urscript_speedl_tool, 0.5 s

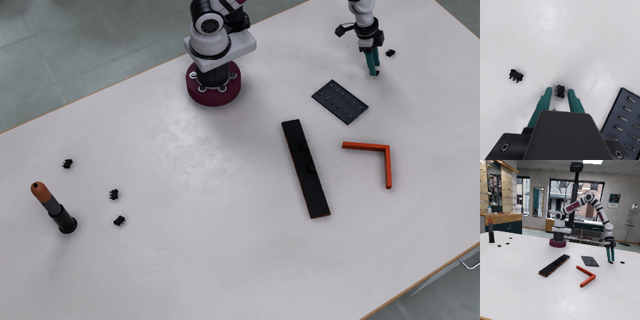R 411 1158 1020, 34 93 -15, -40 0 -92, 32. Camera 1184, -1 86 51, 100 1 0

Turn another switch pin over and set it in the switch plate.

speedl(in_tool([-0.006, 0.000, 0.015, 0.00, 0.00, 0.00]), a=5)
rq_move(153)
